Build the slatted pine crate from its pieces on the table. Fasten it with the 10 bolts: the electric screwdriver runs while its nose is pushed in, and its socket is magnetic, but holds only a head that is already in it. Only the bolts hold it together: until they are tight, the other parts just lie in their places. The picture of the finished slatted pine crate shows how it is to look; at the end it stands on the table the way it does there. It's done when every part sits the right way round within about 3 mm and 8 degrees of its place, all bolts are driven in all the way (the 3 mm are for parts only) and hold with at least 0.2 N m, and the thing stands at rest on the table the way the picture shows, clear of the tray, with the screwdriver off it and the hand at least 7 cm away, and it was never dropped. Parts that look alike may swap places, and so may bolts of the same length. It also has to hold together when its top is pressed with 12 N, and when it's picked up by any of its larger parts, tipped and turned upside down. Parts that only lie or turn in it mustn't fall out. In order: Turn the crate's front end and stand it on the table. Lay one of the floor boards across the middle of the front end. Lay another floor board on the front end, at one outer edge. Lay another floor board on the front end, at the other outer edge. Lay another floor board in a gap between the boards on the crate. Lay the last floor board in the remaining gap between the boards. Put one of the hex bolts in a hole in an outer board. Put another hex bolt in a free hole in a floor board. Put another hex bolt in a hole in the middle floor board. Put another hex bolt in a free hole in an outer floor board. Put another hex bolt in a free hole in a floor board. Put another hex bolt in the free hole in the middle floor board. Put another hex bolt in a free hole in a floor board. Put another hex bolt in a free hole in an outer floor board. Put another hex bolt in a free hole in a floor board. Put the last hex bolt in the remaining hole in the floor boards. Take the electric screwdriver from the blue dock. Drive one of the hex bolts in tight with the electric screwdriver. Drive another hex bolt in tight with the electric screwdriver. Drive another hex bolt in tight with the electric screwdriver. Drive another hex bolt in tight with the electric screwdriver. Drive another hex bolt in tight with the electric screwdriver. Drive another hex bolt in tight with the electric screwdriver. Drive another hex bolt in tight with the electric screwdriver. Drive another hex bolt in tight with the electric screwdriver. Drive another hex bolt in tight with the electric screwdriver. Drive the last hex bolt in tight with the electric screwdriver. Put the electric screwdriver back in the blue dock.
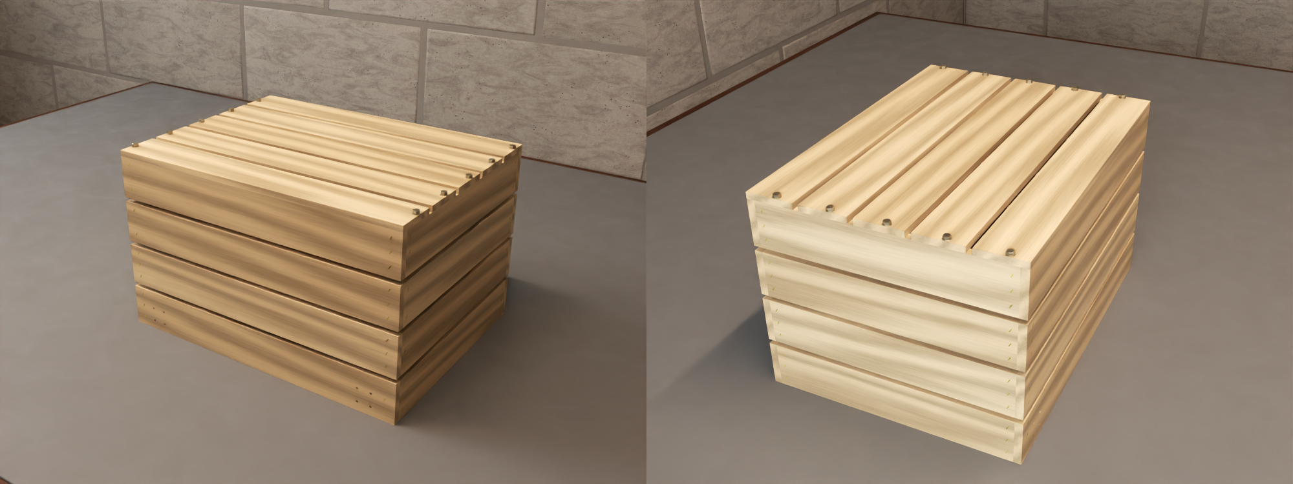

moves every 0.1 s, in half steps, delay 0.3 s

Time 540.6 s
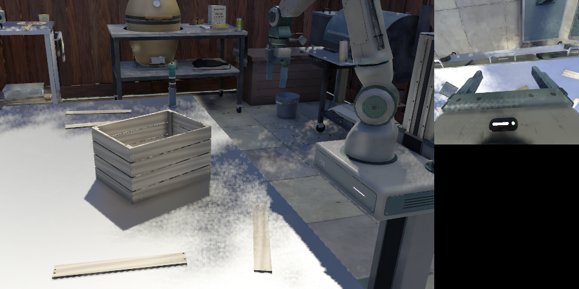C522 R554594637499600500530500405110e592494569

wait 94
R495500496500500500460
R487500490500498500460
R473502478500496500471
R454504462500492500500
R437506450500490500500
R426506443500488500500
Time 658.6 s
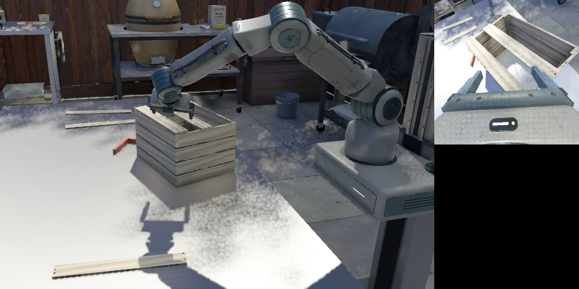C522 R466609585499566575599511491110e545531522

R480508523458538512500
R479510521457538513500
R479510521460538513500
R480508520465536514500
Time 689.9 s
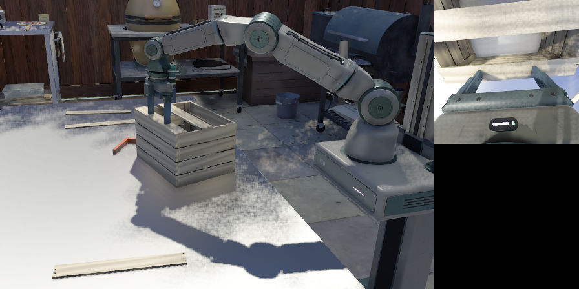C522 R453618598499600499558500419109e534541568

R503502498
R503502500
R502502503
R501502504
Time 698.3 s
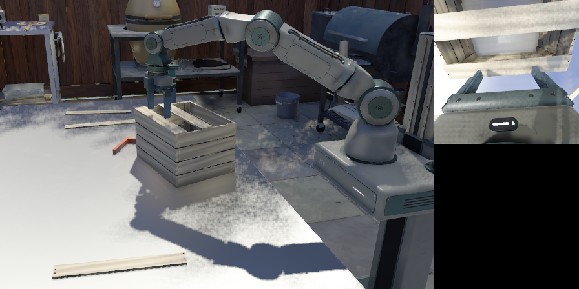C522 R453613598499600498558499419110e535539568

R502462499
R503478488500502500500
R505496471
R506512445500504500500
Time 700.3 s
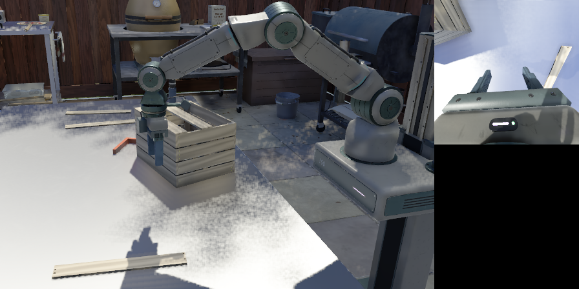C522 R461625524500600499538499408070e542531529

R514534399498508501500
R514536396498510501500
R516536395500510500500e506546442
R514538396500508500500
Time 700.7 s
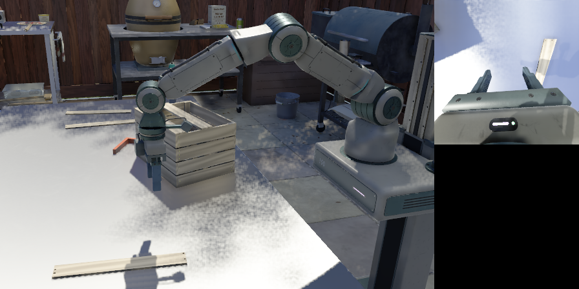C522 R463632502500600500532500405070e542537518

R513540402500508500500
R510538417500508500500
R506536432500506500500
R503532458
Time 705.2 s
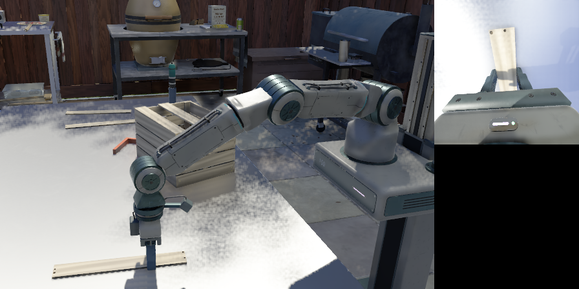C522 R466665466500600499522499402042e539570499

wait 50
R500502497
R500494497
R502482499
R505460504500494500500
R514442509500486500500
R529428515500472500500
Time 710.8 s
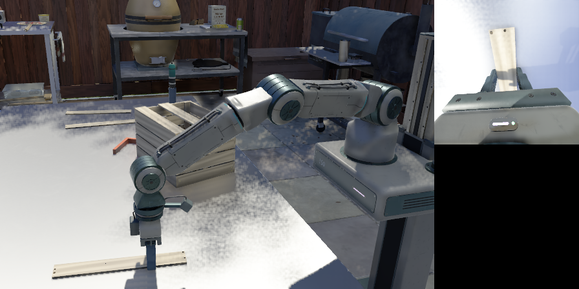C522 R466665466500600499522499402042e539570499

R544420524500456500500
R553418530502448499500e539392515
R555420533502444499500
R554420532502444499500
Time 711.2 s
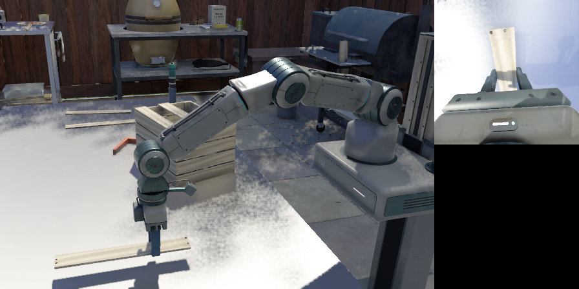C522 R469654468500600498533499405042e542557500

R553418533502444499500
R554418532500444500500
R555422533500444500500
R555422533502446499500
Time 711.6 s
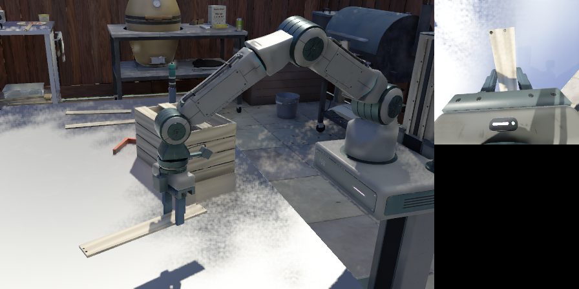C522 R481636474500600499567499426042e551534505

R555420529502446499500
R553420530502446499500
R548422534502448499500
R542434528500456497500
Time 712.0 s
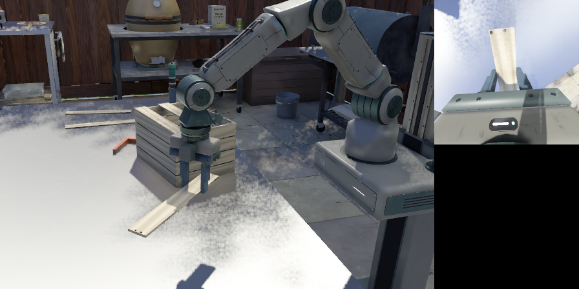C522 R493619481499600499591500460042e562517515

R535448519499464498500
R524464515500474500500
R516476511500484500500
R510484507500490500500
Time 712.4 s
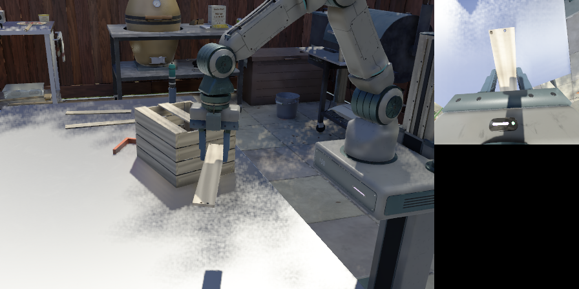C522 R504603487500600499600500496042e573505525

R506490505500494500500
R504492502500496500500
hold
hold
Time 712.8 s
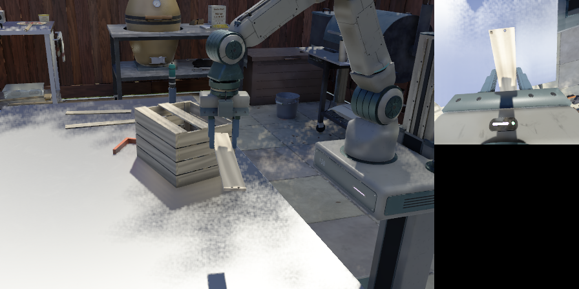C522 R507597489500600499599500510042e577501528

hold
hold
hold
hold
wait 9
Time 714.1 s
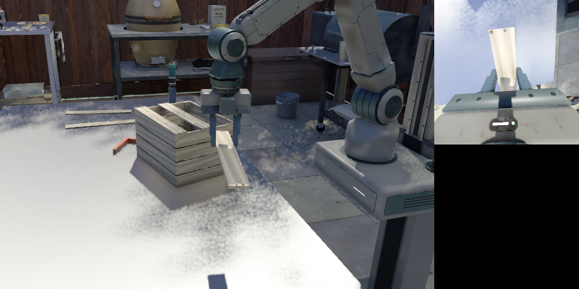C522 R508596489500600499599500513042e578501529

B499500499
R499500506 B494500494
R495498514500502500500 B484500484
R489498528500506500500 B473501472
R483496541500508500500 B463501462
R481498545500508500500 B454502454
R485500539498508501500 B446503448
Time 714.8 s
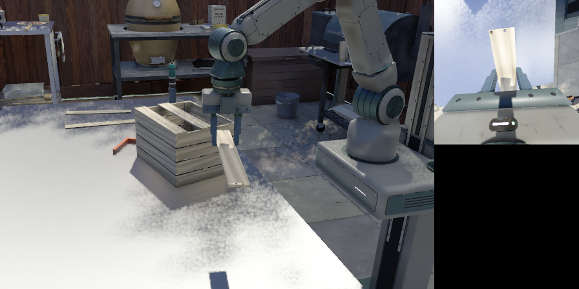C522 R509597491500600499599500512042e580501531

R489498536498508501500 B440503441
R494498532500506500500 B436504438
R497498522500504500500e500502500 B433504435
R499500518500504500500 B432504434
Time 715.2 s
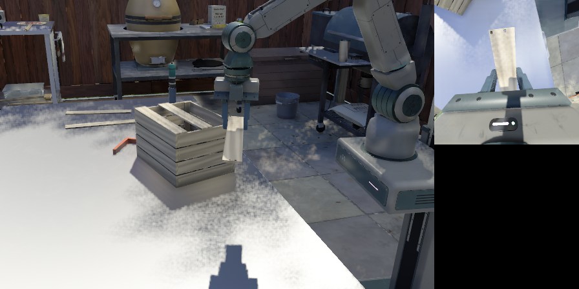C522 R517596524500600499600500491042e595501545

B433504436
B436504437
R498500494 B440503442
R498500484500498500500 B446503449
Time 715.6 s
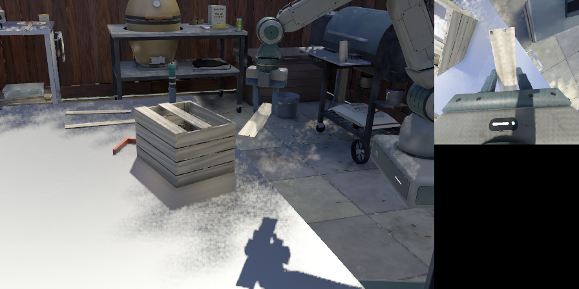C522 R541596558500600498595500469042e621501560

R497500472500494500500 B454502456
R495500471500494500500 B463502464
R493502465500494500500 B473501474
R493500458500492500500 B483501485
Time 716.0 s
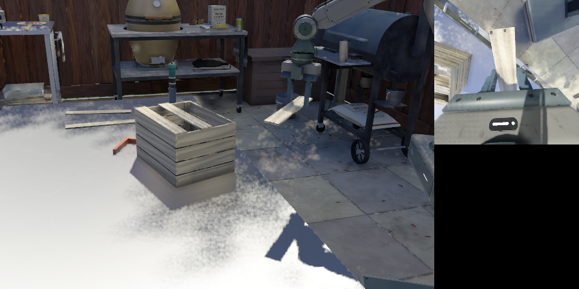C522 R568596579499600499588500453042e647501567

R491500452500490500500 B494501495
R492500460500492500500 B502501494
R495502484 B508501483
R499502516499504498500 B512500469
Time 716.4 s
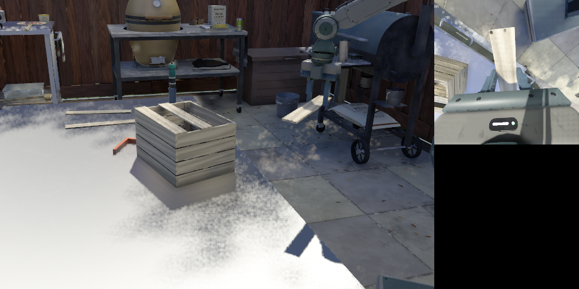C522 R581596580499600499586500450042e660501567

R504500542499508498500 B515500457
R508500550500510500500 B519500448
R511500544498510501500 B523499441
R511500537500508500500 B526499432
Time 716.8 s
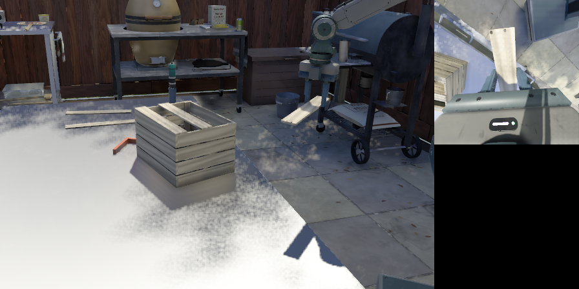C522 R579596582499600499586500449042e657501568

R511500537500508500500 B529498425
R511498532500506500500 B531498420
R512500526500506500500 B532498417
R512500519 B533497415
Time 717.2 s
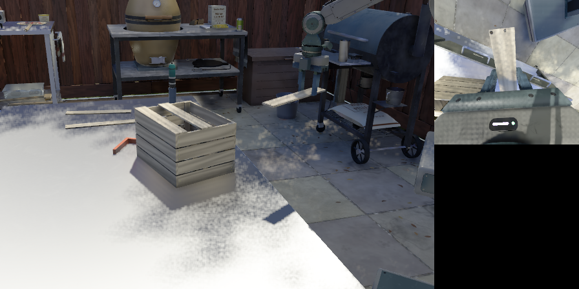C522 R579596616499600499572500430042e652501584

R510500513500502500500 B533497414
R506500508500502500500 B532497417
R499500498 B531497422
R493498490501498502500 B530497426
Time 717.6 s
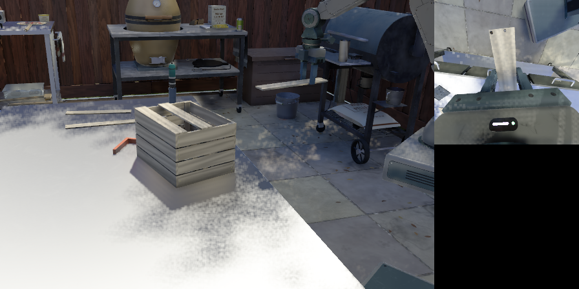C522 R586596652499600499553500415042e649501606

R489498488501496502500 B528498432
R483500485500494500500 B524498441
R477498480500494500500 B521498449
R473498478500492500500 B517498459
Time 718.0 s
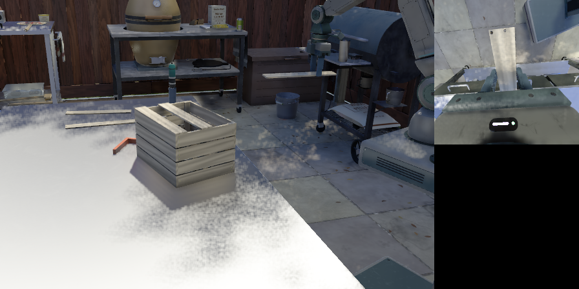C522 R602596690499600500529500404042e650501626

R467500477500492500500 B513499470
R462500473500490500500 B508499482
R458498472500490500500 B504499492
R461498472500490500500 B504499501
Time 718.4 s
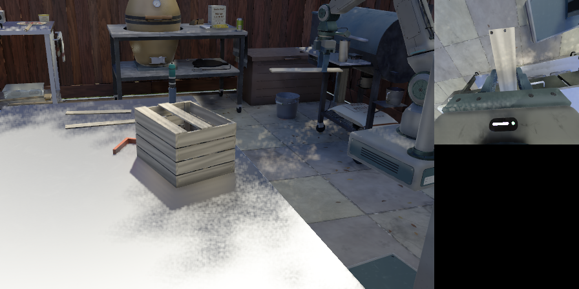C522 R611596708499600500517500402042e652501638

R467500477500492500500 B511499506
R474500482498494501500 B521499511
R477502487498494501500 B531500516
R479502486500494500500 B540500523
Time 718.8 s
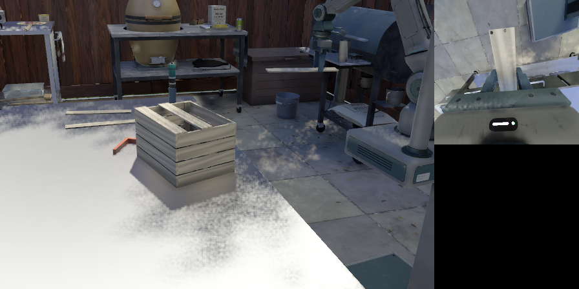C522 R606596707499600500521500402042e650501641

R479500486500494500500 B547500526
R483500491 B554501528
R488500491500496500500 B560501532
R487500490 B565502534
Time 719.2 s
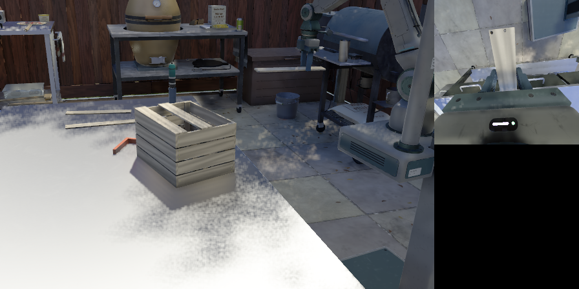C522 R594596711499600499528500404042e642501650

R491500492500498500500 B567502535
R494500495 B569503537
R496500495 B570503536
B569503534
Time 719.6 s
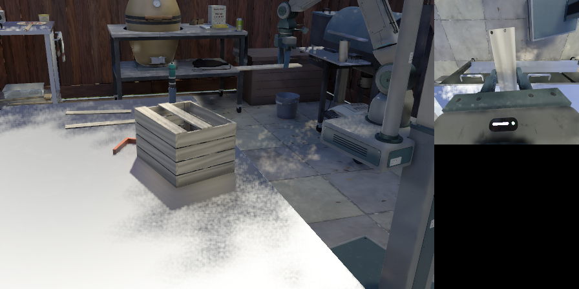C522 R568596724499600500539500408042e625501668

R502500503 B566503531
R506498505 B562503529
R505498506500502500500 B557502526
R506500508 B551502522
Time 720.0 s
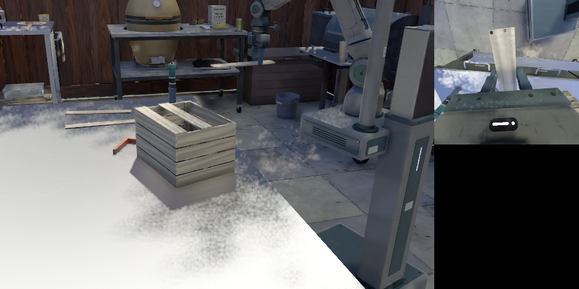C522 R544596736499600499548500412042e604501688

R508500511500504500500 B544502519
R510498510 B535501515
R511498512501504502500 B526501509
R514498515500504503500 B517501506
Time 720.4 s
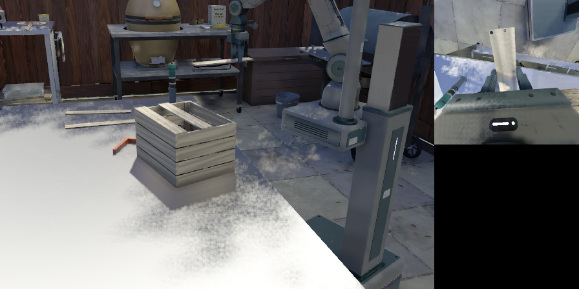C522 R519596749500600499555500417042e586501705

R511498514498504501500
R507498510 B502501504
R503498500 B503501511
R493500488502498499500 B506501522
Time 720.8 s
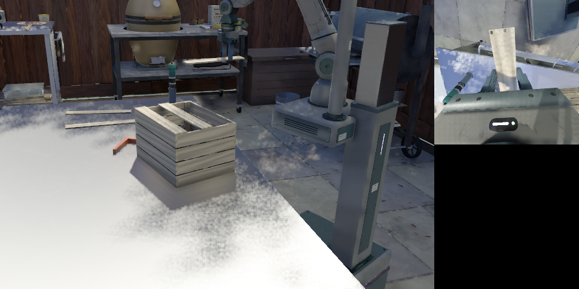C522 R510596757499600499556500417042e577501713

R482502476502494499500 B509501530
R480500467500492500500 B511501538
R483498468500492500500 B513501545
R485500471500492500500 B516502552
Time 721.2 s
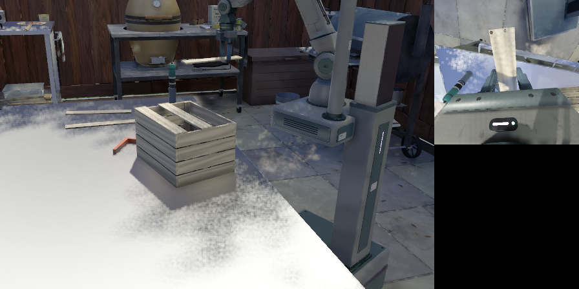C522 R507596755499600499558500419042e575501712

R487500470500494500500 B518502558
R488500471500494500500 B519502563
R495500476498494501500 B520502567
R497498480 B522502572
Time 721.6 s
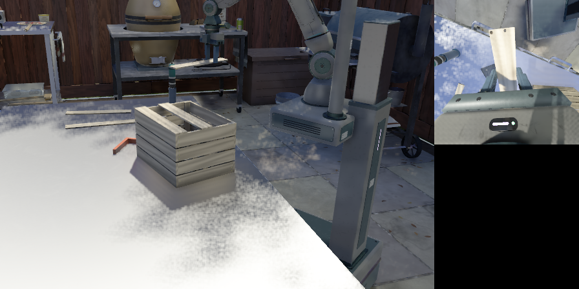C522 R490596735500600499573500432042e565501707

R495500481500496500500 B523502576
R497500482500496500500 B524502578
R501500484500496500500 B524503580
R502498489 B524503581
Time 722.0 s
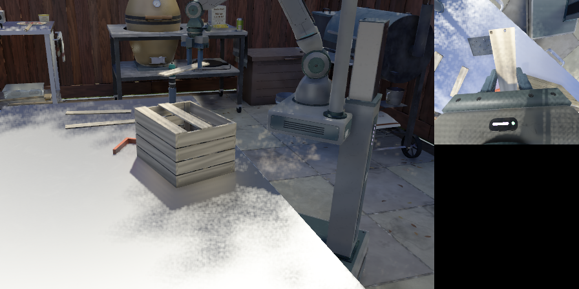C522 R476596710499600499586500449042e554501699

R501500492 B524503580
R499500498 B523503578
R499500506e502500493 B523503576
R499498508 B522502573
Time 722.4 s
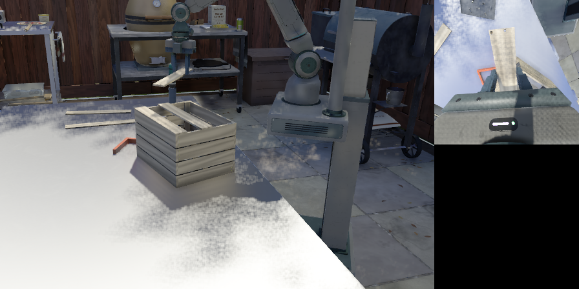C522 R464596671500600499597500477042e542501686

R497498510500502500500 B521502568
R494500515500504500500 B519502564
R493500518500504500500 B517502559
R492500519500506500500 B515502552
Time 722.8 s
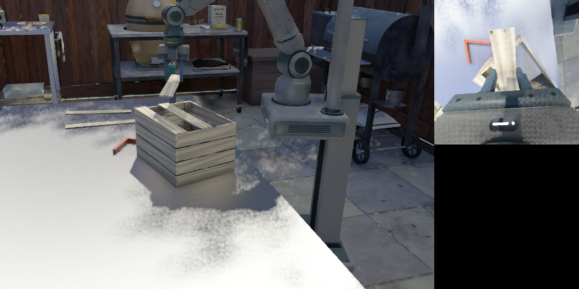C522 R461596644500600499600500498042e535501672

R489498521498506501500 B513502545
R485498524498506501500 B511502538
R483500528500506500500 B509501530
R482500529500506500500 B507501522
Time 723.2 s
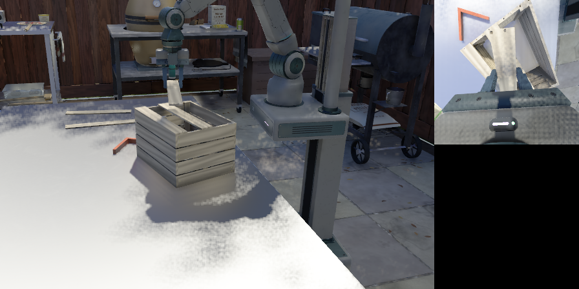C522 R463596619501600499599500516042e531501662

R482500529500506500500 B504501514
R482498529500508500500
R483498528500508500500
R486500521
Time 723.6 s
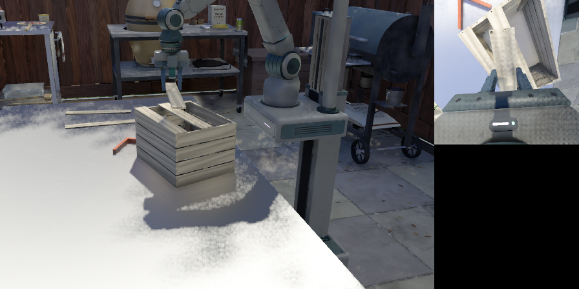C522 R462596612500600499598500521042e529501657

R493500510500502500500
R498500504
R500498503
R500500503
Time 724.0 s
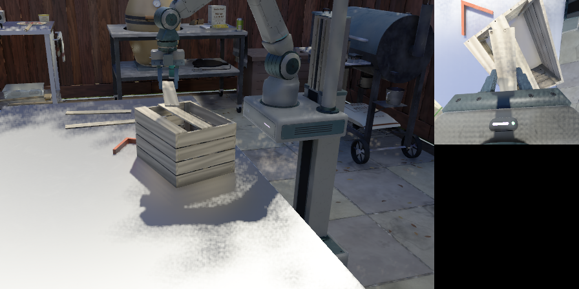C522 R459596617500600499599500517042e528501659

R500500503
R498500501
R498500501500502500500
R500500500500500500500 B500500500
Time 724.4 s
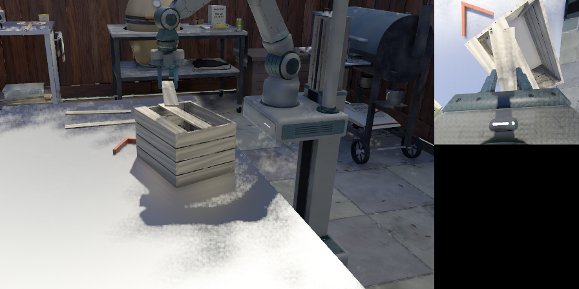C522 R459596617500600499599500517042e528501659

hold
hold
hold
hold
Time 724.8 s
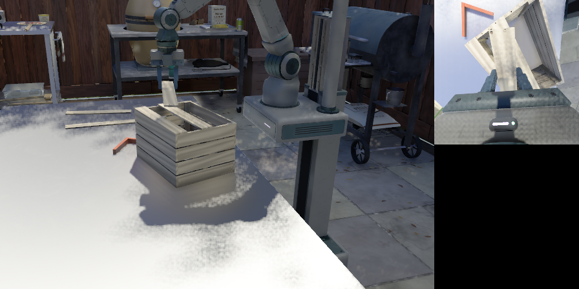C522 R459596617500600499599500516042e528501659

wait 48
R500494500
R500486500
R500478503500498500500
R500472507500496500500
R501484514500490500500
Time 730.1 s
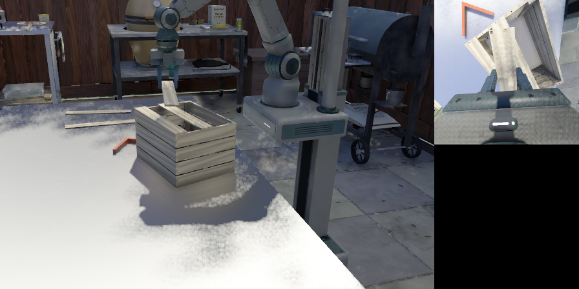C522 R459595617500600499599500517042e528501659

R498508524500484500500
R493534538500474500500
R493554550500466500500
R492562556498462501500
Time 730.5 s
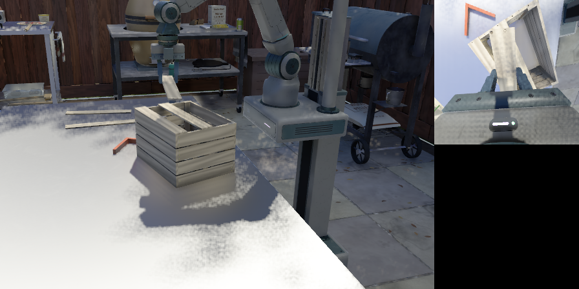C522 R459592619500600499597500522042e529500660

R490566556498462501500
R490564546500470500500
R493556528500480500500
R498542514500490500500
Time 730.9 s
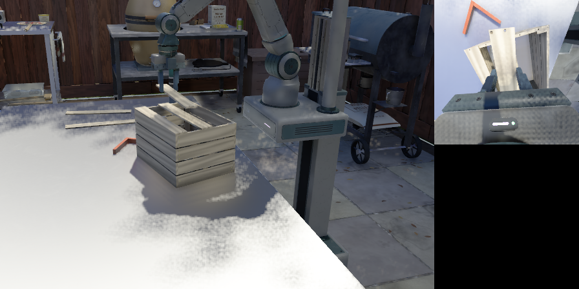C522 R458603630500600499589501546042e527500663

R500528507500496500500
R502518503
R501512502
R500508500
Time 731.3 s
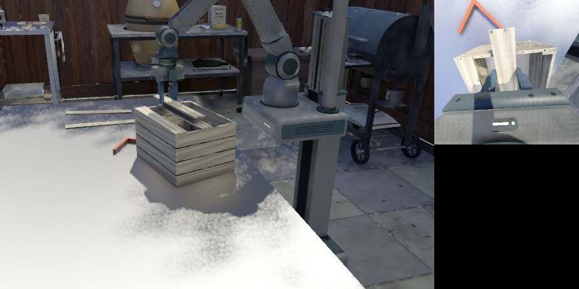C522 R456614636500600499582501557042e521503665

R500508500
R500506500
hold
hold
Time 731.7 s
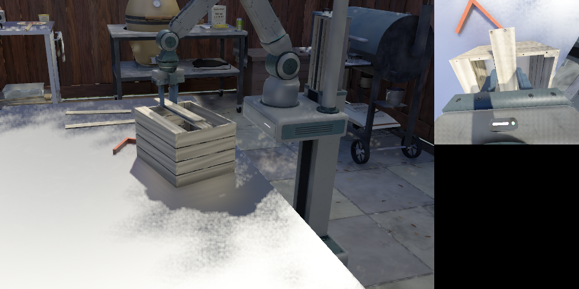C522 R457617636500600499582501557042e520504664

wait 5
R500500500500500500514
hold
hold
hold
R500500500500500500506
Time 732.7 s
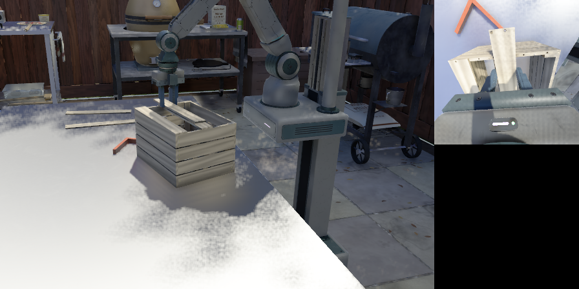C522 R457618636500600499582501557053e519504664

R498494501
R498484504499500498500
R491476514490500493500
R479476529478500484500
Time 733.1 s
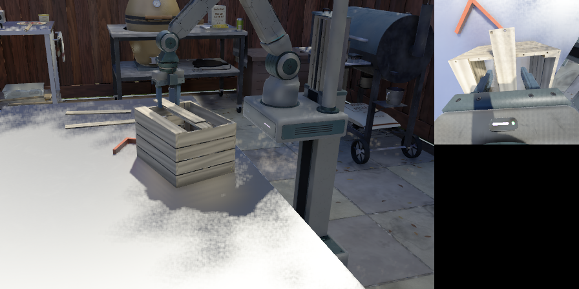C522 R457618636500600499582501557062e519504664

R467484545469500476500
R460492556461500472500
R462498552457500470500
R470502543456500468500
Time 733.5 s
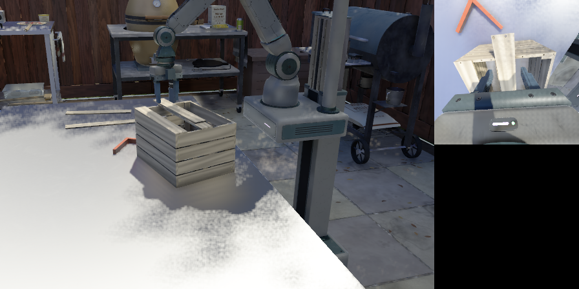C522 R455613639505599491582501557062e518504669

R479506531456500468500
R484508525455500467500e430568556
R489510518455500467500
R491512512455500467500
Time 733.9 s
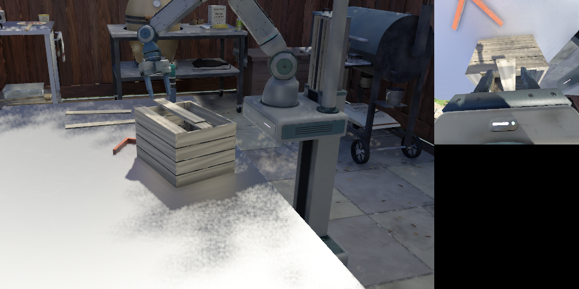C522 R447612650525589462582501557062e504512684

R493512508456500466500
R493512508456500466500
R495512504460500470500
R497512502465500474500
